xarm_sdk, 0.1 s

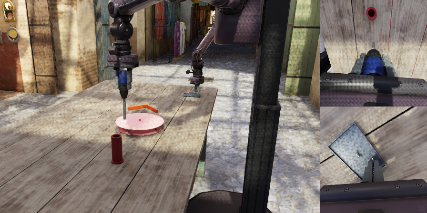R 287 -609 775, 0 0 -100, -40 -92 0, 2. L 447 340 1029, 0 0 -100, 100 -8 0, 37. Base. Camera 35 1320 1273, 25 -92 -30, -96 -26 1
right.set_servo_cartesian([287.4, -609.3, 775.0, -179.9, -0.2, -23.7])
right.set_gripper_position(14)
left.set_servo_cartesian([446.6, 340.2, 1029.1, -179.8, -0.1, 85.4])
left.set_gripper_position(284)
base.move(0.0, 0.0, 0.0)

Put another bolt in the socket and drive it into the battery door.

right.set_servo_cartesian([287.6, -609.1, 777.1, -179.9, -0.2, -23.7])
right.set_gripper_position(25)
left.set_servo_cartesian([445.1, 333.0, 1029.0, -179.7, -0.2, 83.6])
left.set_gripper_position(0)
base.move(0.0, -0.1, 0.0)
